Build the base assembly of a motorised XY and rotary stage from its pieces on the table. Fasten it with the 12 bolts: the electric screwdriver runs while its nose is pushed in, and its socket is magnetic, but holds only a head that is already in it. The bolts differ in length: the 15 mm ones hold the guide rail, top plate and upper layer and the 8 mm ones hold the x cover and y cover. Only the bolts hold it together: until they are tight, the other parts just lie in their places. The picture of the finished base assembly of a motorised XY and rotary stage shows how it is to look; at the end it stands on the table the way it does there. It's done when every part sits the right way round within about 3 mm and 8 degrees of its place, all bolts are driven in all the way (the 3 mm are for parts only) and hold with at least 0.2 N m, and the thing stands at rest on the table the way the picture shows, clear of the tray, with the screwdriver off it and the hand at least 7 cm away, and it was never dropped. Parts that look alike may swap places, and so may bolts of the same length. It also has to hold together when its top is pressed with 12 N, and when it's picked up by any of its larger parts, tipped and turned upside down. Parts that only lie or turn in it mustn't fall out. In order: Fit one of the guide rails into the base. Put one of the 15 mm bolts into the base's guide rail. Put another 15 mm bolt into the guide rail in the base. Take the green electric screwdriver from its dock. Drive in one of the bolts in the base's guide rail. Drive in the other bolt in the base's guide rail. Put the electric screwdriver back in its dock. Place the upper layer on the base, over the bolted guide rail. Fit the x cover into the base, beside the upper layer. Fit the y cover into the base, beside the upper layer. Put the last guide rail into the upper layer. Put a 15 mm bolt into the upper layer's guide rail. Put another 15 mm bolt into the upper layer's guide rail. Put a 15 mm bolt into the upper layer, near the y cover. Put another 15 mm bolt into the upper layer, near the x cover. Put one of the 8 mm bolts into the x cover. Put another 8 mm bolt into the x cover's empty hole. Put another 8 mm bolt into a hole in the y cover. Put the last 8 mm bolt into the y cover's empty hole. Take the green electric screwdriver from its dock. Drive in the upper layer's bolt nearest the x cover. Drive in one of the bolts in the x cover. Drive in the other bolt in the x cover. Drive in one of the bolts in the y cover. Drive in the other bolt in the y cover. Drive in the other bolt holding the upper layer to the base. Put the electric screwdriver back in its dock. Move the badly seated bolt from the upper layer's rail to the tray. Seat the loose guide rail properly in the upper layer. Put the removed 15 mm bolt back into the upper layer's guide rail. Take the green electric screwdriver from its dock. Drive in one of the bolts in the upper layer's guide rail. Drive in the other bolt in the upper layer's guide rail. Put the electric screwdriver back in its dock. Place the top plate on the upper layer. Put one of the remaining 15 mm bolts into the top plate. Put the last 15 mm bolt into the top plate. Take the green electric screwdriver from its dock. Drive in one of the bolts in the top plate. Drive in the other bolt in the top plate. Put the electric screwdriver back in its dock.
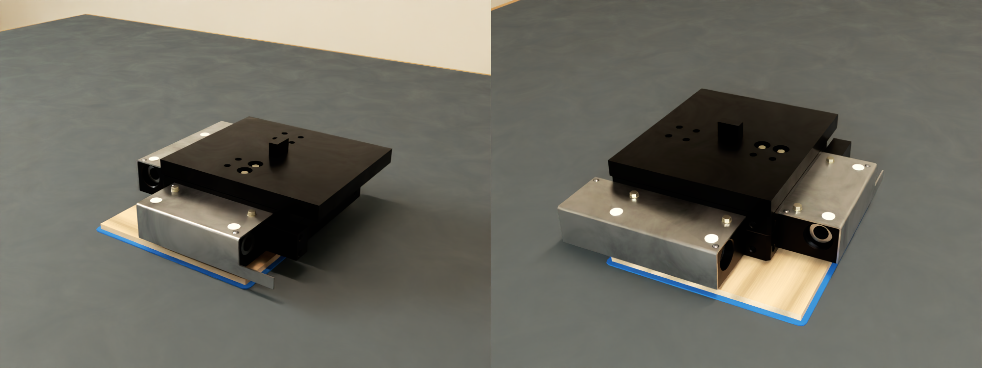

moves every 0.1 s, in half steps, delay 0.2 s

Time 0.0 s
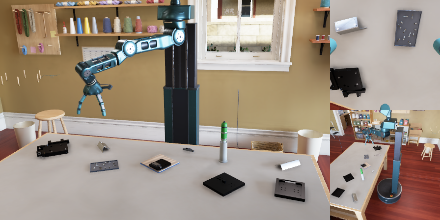C518 R403624644500600500473500404148t500416653i573542653m427542653e447546667

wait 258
Rt500495498i504503498m496503498
Rt500487492i512507493m488507493
Rt500480487i518510488m482510488
Rt500481486i518510487m482510487
Rt500488490
hold
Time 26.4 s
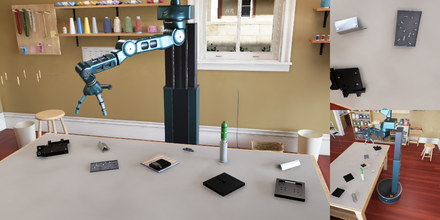C518 R403624644500600500473500404148t500403645i583548647m417548647e447546667

Rt500499498
hold
hold
hold
hold
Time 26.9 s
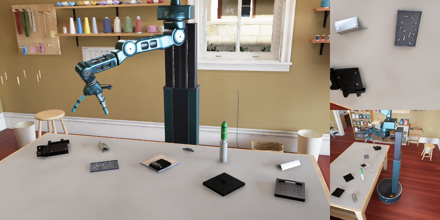C518 R403624644500600500473500404148t500392635i595555638m405555638e447546667

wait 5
R498500502 B498500496
R494500509500502500500 B494500488
R484500522500506500500 B489500478
R475498534500508500500 B485500468
R471498544500508500500 B480501458
R473498546498508501500 B475501449
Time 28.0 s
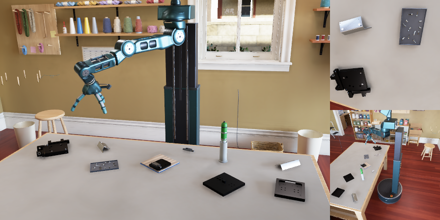C518 R400624651500600501469500405148t500392635i595555638m405555638e445546672

R478498544498508501500 B471501442
R484498539498508501500 B468502436
R487498537501508502500 B466502428
R489498535501508502500 B463503424
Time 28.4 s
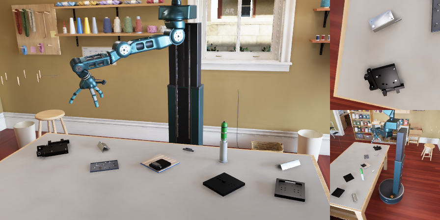C518 R388624686500600500451500413148t500392635i595555638m405555638e437549697

R492498529 B461503420
R497498527498504501500 B459503417
R500498519498504501500 B458503415
R501498514 B457504413
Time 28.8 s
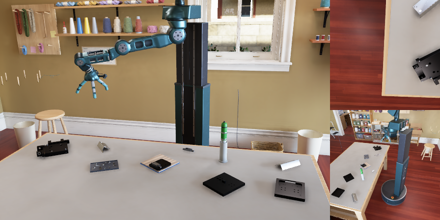C518 R383624737499600500430500428148t500392635i595555638m405555638e435551734

R503498510 B458504414
R501500504 B458503417
R500498492 B460503421
R498500483 B461503422
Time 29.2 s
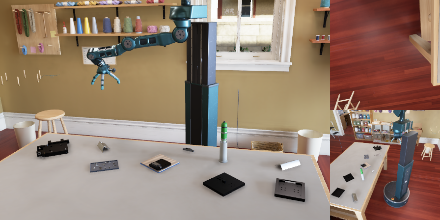C518 R393624790499600500414499450148t500392635i595555638m405555638e442548774

R496498485501498498500 B464503425
R496500481501496498500 B467503433
R491502475501496498500 B470502439
R486500466500494500500e491490482 B474502449
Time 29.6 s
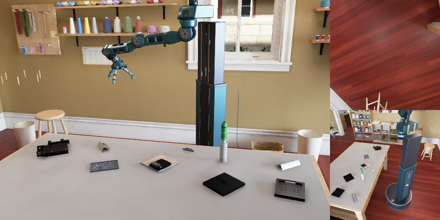C518 R413624829499600500405499469148t500392635i595555638m405555638e457550803

R483502460500492500500 B478502457
R482500460500492500500 B482501464
R481500459501492498500 B486501473
R480500459501492498500 B491501482
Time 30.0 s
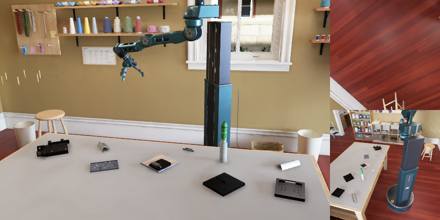C518 R429624850499600500402499481148t500392635i595555638m405555638e470549819

R480502458500492500500
R480502458500492500500 B505501497
R482500463500494500500 B517501499
R487502475501496498500 B530501497
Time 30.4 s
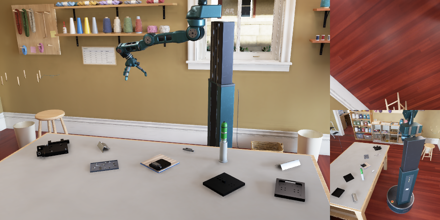C518 R433624851500600500402500481148t500392635i595555638m405555638e473547821

R488504490 B542500494
R493506502 B552500493
B560500495
R496500501 B565500497
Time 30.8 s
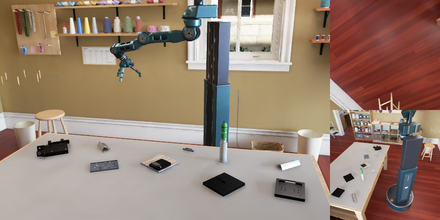C518 R421624842500600501403500476148t500392635i595555638m405555638e461546814

B568500497
R499500496 B567500497
B564499497
B559499497
